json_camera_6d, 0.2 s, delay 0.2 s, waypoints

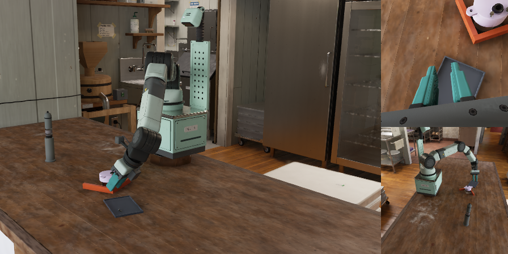R -259 196 1452, -54 69 48, 51 -18 84, 24. Camera 597, 1 -97 -23
{"arm": {"position": [-0.259, 0.196, 1.452], "rotation": [-0.664, -0.703, 0.254, 0.513, -0.181, 0.839], "gripper": 0.024}}

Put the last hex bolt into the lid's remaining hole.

{"arm": {"position": [-0.242, 0.228, 1.419], "rotation": [-0.756, -0.408, 0.512, 0.614, -0.167, 0.772], "gripper": 0.024}}
